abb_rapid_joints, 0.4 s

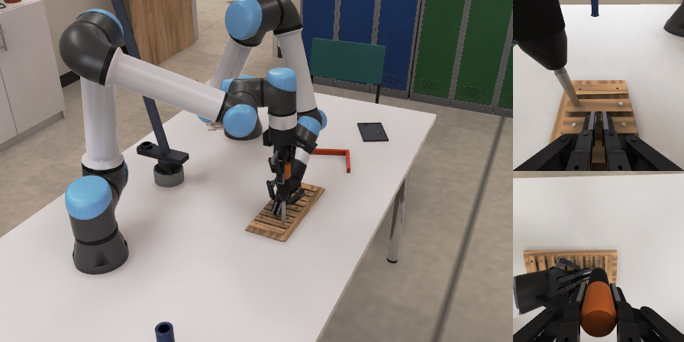R joints 26 6 107 114 91 27, 463 -82 196, 3 0 -100, -2 -100 0, 32. L joints 19 31 130 181 43 117, 428 -39 40, -2 -77 -64, -100 2 0, 8. Camera 1014 -1300 1013, -40 76 -52, 89 45 -2
T_ROB_R: MoveAbsJ [25.5,6.0,106.8,113.6,90.5,26.7], vmax, fine, tool0;
T_ROB_R: g_MoveTo 32.4;
T_ROB_L: MoveAbsJ [19.4,30.9,129.8,181.3,42.9,117.2], vmax, fine, tool0;
T_ROB_L: g_MoveTo 8.1;

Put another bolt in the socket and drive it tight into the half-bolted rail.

T_ROB_R: MoveAbsJ [25.6,6.2,107.5,114.8,90.7,26.8], vmax, fine, tool0;
T_ROB_R: g_MoveTo 14.7;
T_ROB_L: MoveAbsJ [19.7,31.9,129.5,181.7,43.6,117.5], vmax, fine, tool0;
T_ROB_L: g_MoveTo 9.0;
